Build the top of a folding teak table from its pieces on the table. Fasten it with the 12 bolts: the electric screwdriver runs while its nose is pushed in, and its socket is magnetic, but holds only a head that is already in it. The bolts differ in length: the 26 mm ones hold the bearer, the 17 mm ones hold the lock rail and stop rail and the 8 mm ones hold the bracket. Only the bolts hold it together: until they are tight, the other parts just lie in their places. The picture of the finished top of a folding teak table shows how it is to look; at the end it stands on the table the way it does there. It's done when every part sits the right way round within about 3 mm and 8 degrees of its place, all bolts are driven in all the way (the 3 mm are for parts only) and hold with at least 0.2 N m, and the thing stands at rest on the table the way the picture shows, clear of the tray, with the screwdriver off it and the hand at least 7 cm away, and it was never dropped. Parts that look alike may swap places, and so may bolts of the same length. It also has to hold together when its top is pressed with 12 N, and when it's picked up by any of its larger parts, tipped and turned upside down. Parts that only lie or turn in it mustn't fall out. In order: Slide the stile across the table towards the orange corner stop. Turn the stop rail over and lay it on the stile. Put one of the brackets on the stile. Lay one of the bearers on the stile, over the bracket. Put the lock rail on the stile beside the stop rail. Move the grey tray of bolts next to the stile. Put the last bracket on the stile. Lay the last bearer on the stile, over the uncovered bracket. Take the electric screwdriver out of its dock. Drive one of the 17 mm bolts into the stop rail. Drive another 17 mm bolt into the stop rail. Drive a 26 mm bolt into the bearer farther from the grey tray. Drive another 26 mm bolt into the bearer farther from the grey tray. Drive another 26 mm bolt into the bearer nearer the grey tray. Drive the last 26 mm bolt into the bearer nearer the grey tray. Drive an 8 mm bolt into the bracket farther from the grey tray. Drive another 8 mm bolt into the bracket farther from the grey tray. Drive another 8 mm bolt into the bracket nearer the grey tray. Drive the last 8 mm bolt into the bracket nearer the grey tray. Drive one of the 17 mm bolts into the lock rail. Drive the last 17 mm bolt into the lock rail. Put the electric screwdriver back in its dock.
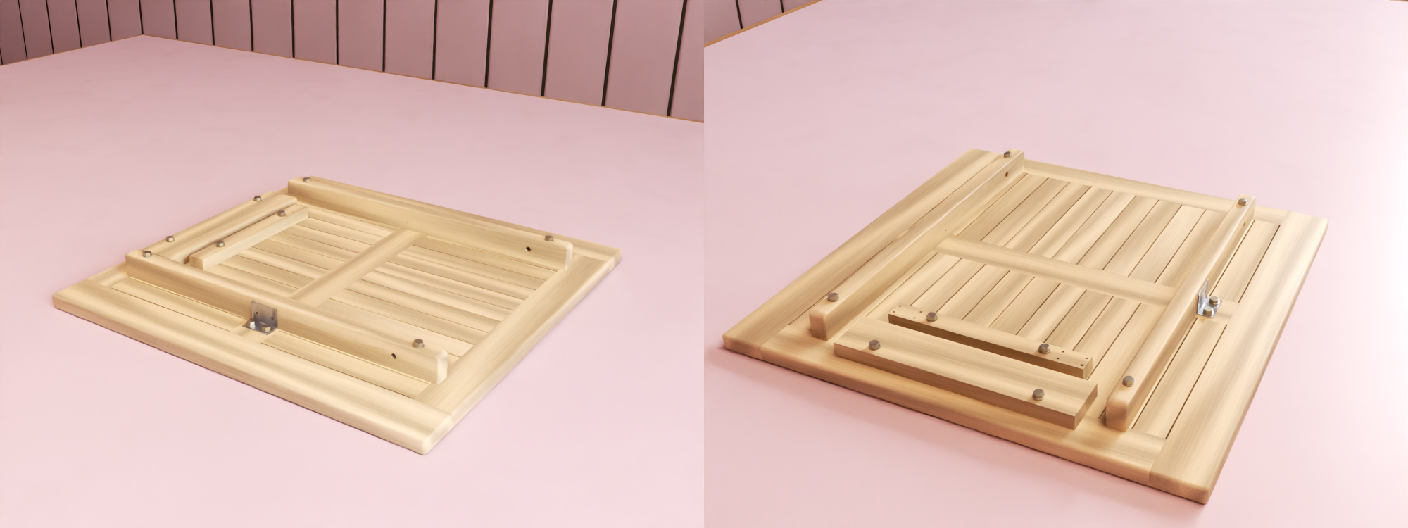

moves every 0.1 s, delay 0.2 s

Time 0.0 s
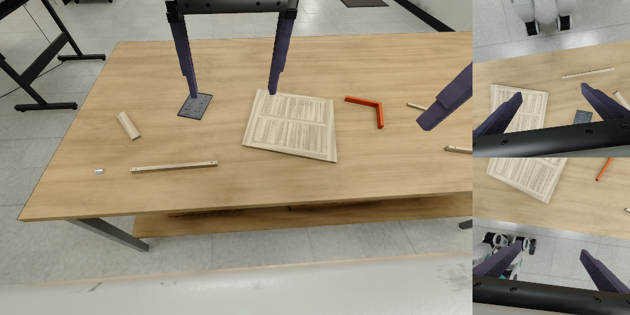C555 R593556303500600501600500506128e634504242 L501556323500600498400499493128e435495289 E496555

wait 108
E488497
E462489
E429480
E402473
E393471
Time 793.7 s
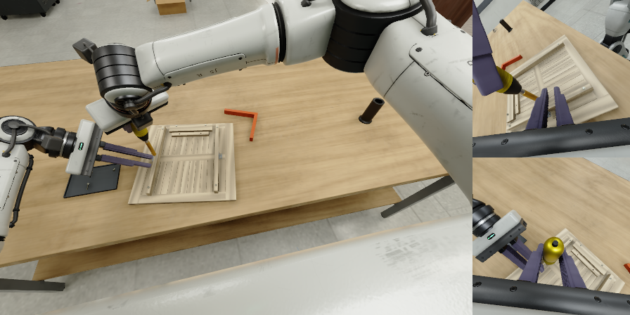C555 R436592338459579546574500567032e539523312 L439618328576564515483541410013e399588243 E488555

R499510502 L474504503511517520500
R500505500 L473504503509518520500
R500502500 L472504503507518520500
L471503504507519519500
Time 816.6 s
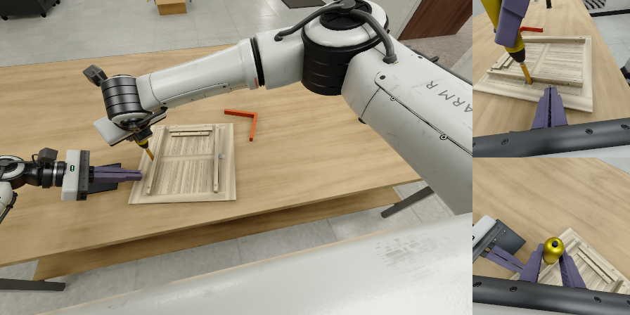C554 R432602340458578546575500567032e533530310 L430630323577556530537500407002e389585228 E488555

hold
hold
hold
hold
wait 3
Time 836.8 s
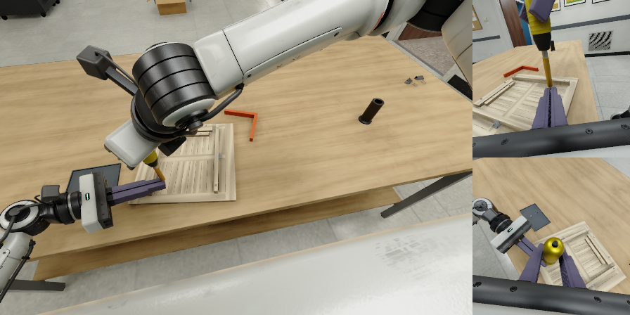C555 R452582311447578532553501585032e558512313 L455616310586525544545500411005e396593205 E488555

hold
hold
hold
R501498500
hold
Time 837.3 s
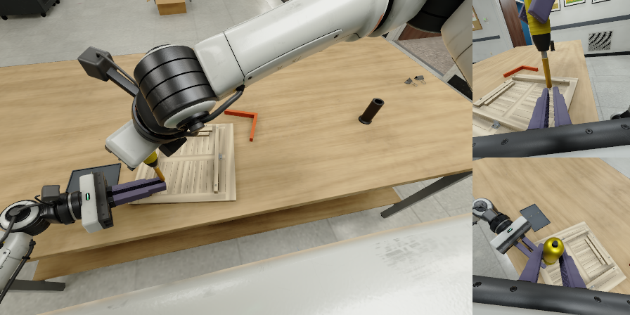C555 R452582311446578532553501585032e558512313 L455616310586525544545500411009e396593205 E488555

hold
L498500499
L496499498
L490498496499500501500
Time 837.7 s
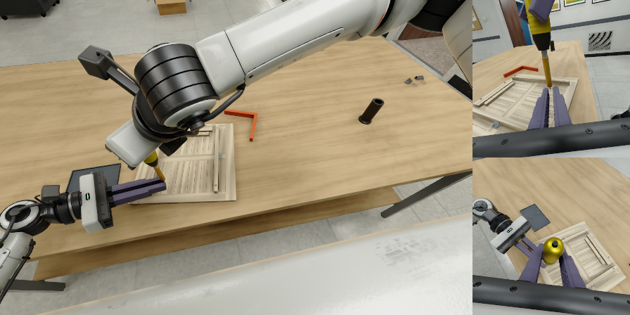C555 R452582311446578532553501585032e558512313 L455616310586525544545500411009e396593205 E488555

R499500501 L483497494497500501500
R494502510 L475499497491498504500
R487506522 L470504504484495507500
R480510532500501500500 L469505509479494509500e476478515
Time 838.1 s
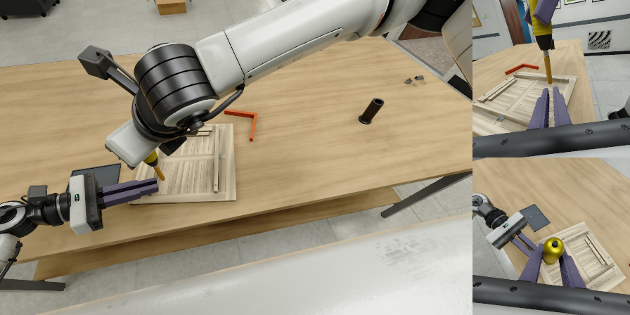C555 R452582311446578532553501585032e558512313 L451615308586527543545498411009e394591203 E488555

R475512537 L469505510476492510500
R473513540 L468505510476490511500
R472514542 L467506510477489512500
R474514539500501500500 L467507509477488512500
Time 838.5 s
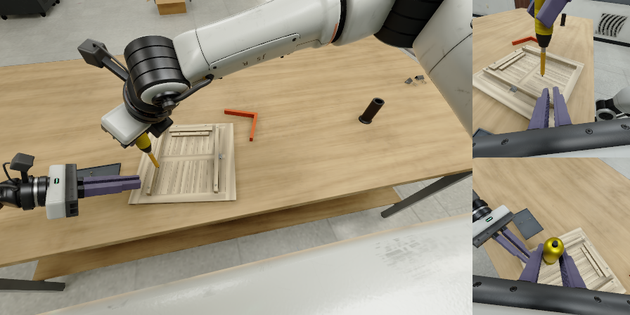C555 R443587326447578533554501584032e552516313 L436617311576553538556477421009e384581209 E488555

R478512533 L466507508478487513500
R486511521 L466506508480486513500
R494513510 L466504509481485514500
R498512503 L467504510481484515500
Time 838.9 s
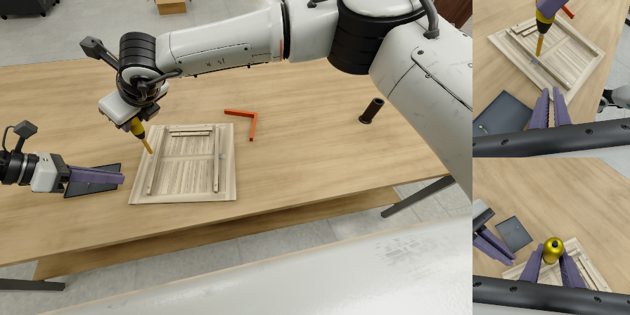C555 R432593342448579533555501584032e542524312 L421620315557577528574466443009e378573220 E488555

R500508500 L466505510482483515500
R501504499 L466504510484483516500
L466502510486483516500
L466501510487482517500
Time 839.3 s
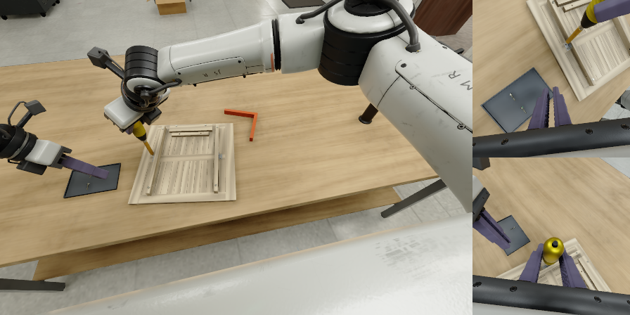C555 R431598343448578533555501584032e540528312 L408622318537591517590470469009e379569233 E488555

L466503509488482517500
L473507507491486514500
L484514504495492510500
L493516502498496505500
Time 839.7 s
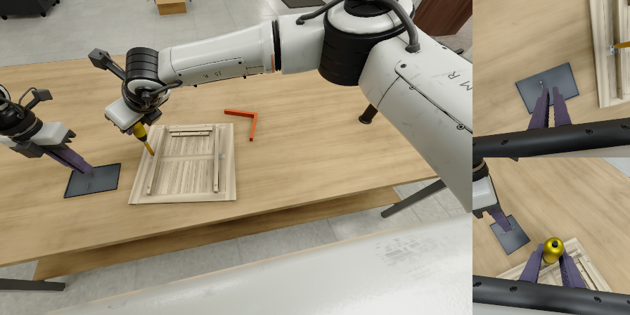C555 R432598343448579533555501584032e540528312 L391623323508600502600492502009e383565247 E488555

R500499500 L498514501
L500510500
hold
hold
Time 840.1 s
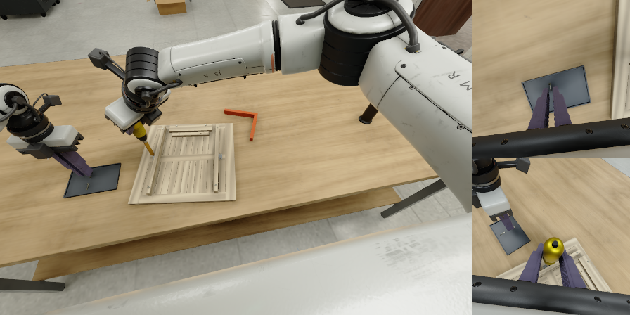C555 R432598343448578533555501584032e540528312 L388630324501600499600499508009e385566251 E488555

hold
hold
hold
hold
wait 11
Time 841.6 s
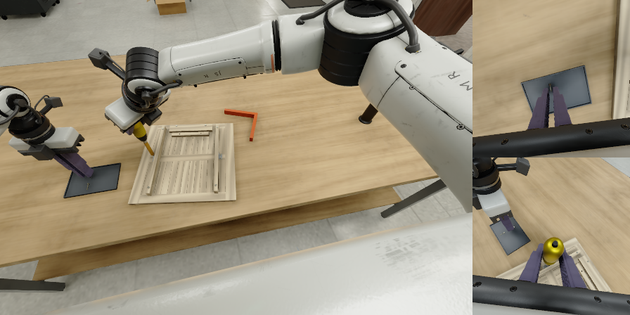C555 R432598343448578533555501584032e540528312 L388630324501600499600499507009e385566251 E488555

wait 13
R500500500 L500503500
R500503500 L500509500
R500504500 L500511499
R502502500 L500508498
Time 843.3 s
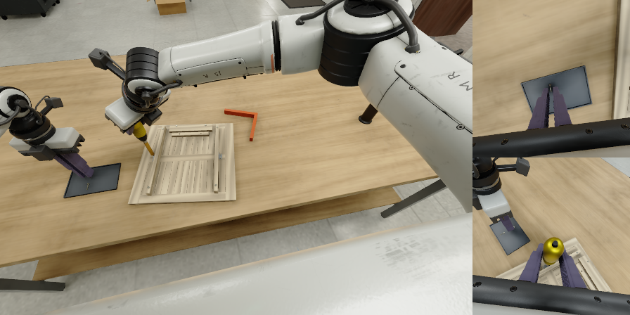C555 R432598343448578533555501584032e540528312 L388631324501600499600499507009e385567251 E488555

R503500500 L500503498
R502501500
R501501500 L500500500500500500497
R501502500
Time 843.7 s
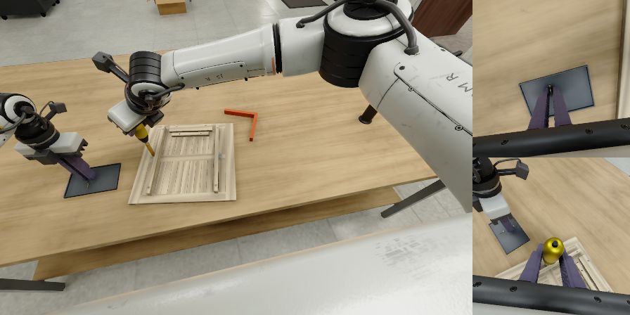C555 R432600343447578533555501584032e540529312 L388634323501600499600499507009e386568250 E488555

R501502500 L500500500500500501497
R500501501 L500500500500500501497
L500500500500500500500
R500499499
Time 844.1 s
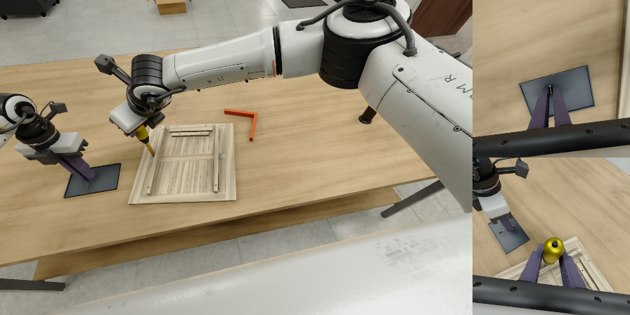C555 R432601343447578533554501584032e540529313 L388634323500600499600500507009e386568250 E488555

L500499500500500500497
R500499499501500500500
R500499500 L500500500500500500497
hold
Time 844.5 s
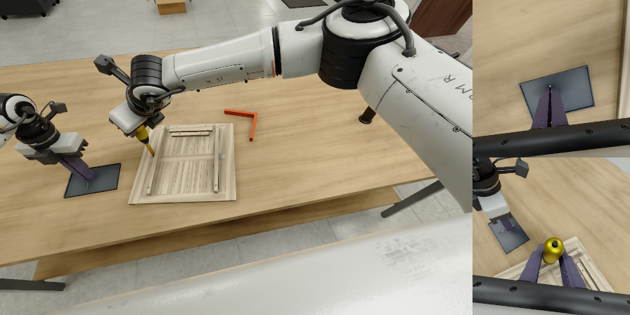C555 R432601343447578533555501584032e540529313 L388634323501600499600500507003e386568250 E488555

hold
hold
hold
hold
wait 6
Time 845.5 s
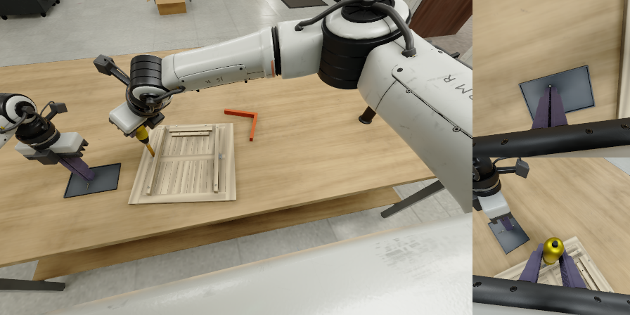C555 R432601343448578533555501584032e540529312 L388634323501600499600499507002e386568250 E488555

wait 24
R500500500 L500494499
R499500500 L501483499
R499500500 L504475499503501499500e495497494
R500501501 L511474500508503497500
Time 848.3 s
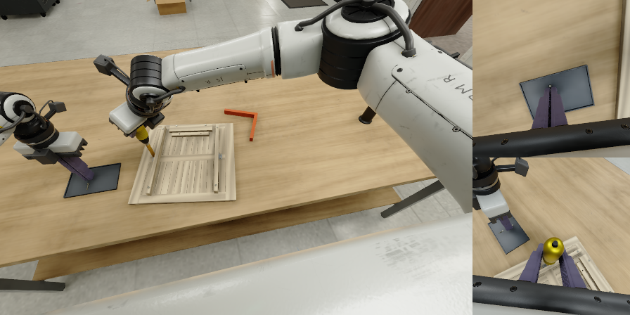C555 R432601343448578533555501584032e540529312 L388632323501600499600500507002e386567250 E488555

R500501500 L519481501514506496500
R500501499 L529490502520508495500
L535496501524509494500
R500502501 L537496501525510494500
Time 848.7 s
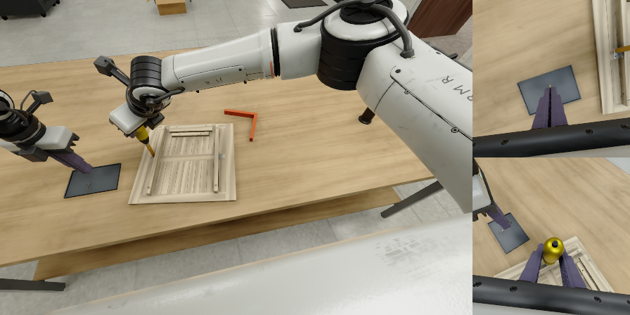C554 R432601343448578533555501584032e540530312 L392624323504599511600496502002e382567243 E488555

L537495501525510495500
R500502499 L538496501526509496500
L538497502527509497500
R500503499 L537496502527508498500
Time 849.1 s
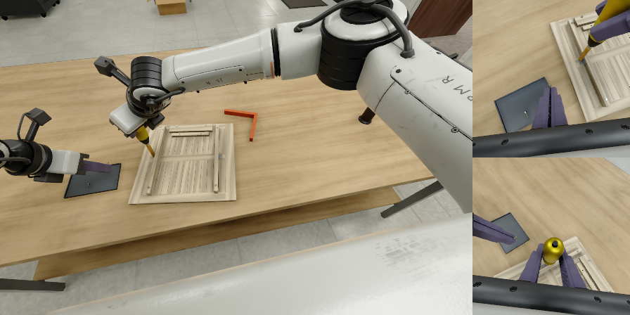C554 R432601343448578533555501584032e540530313 L410621324515586549598492484002e376568223 E488555

R500504500 L532498501524507499500
R501506500 L526502500519505499500
R501506500 L517509499512503499500
L508516499
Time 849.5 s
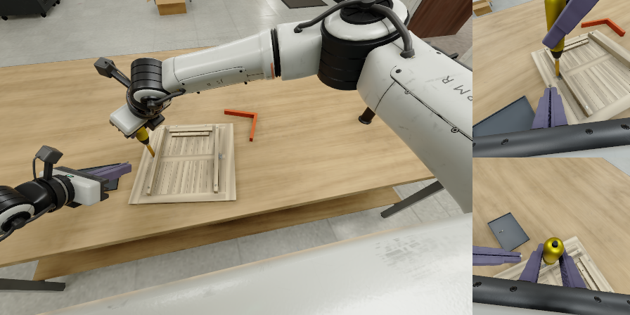C554 R432602343447578534555500584032e540530313 L425621325524563574596498471002e376570209 E488555

R500505500 L502519500
L500517501
L500513500
L500509500
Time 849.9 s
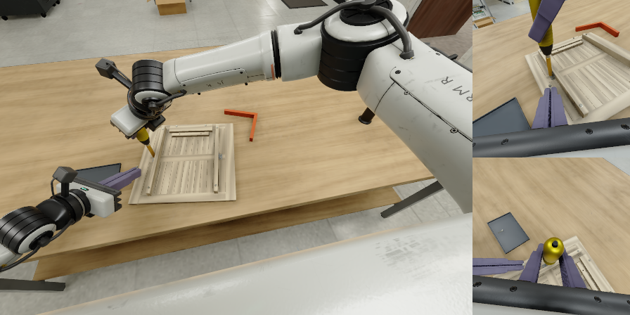C554 R432602343447578534555501584032e540530313 L428626324526557578595500469002e380576204 E488555

R500504501 L501506500
R500505501 L500505499
hold
L499503499
